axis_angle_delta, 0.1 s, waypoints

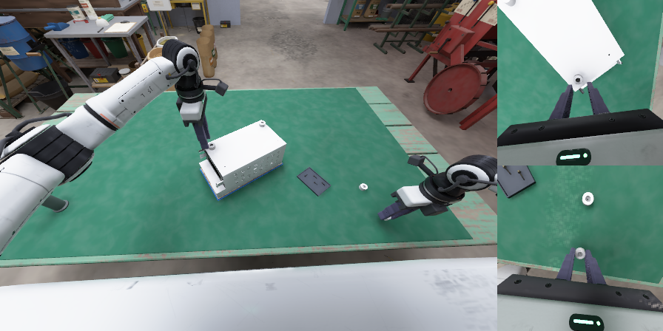R 307 -477 46, 0 0 -100, 2 -100 0, 24. L 558 124 173, 0 0 -100, -100 1 0, 36. Base. Camera 143 -5 590, 58 -3 -81, -5 -100 0

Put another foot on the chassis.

right position: 0.6 2.2 1.0; rotation: 0.24 0.22 -0.95 2.0; gripper: 0.0
left position: -0.3 2.3 0.5; rotation: -0.84 0.53 0.14 0.6
base: 0.0 0.0 0.0
